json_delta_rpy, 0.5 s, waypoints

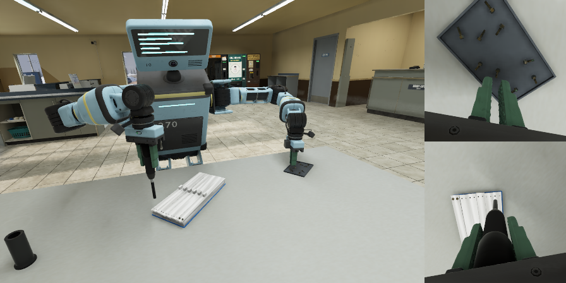R 533 -137 204, 0 0 -100, -58 -81 0, 34. L 378 511 37, 0 0 -100, 96 -28 0, 11. Base. Camera 1173 -84 474, -92 23 -32, 25 97 -4

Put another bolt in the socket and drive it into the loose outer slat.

{"right": {"position": {"x": -0.2, "y": 0.1, "z": 1.0}, "grip": 0.00}, "left": {"position": {"x": 0.7, "y": 0.6, "z": -5.6}, "rotation": {"roll": 0.0, "pitch": 0.0, "yaw": 7.1}}}
